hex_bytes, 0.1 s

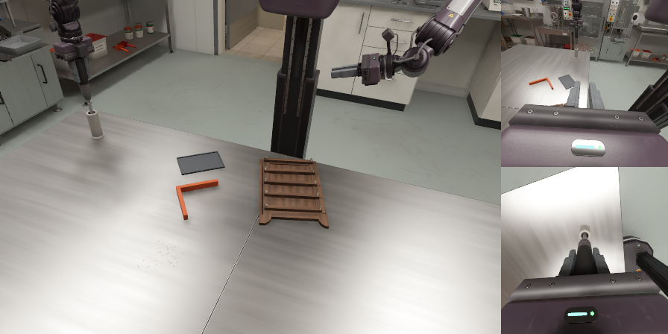R -545 495 1126, 0 100 0, 49 0 87, 31. L 263 387 979, -92 29 27, 29 0 96, 16. Base. Camera 1490, 3 60 80, 100 -4 0

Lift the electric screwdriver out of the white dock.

7F5802752800800800FFF800800800800800800DA8800800800
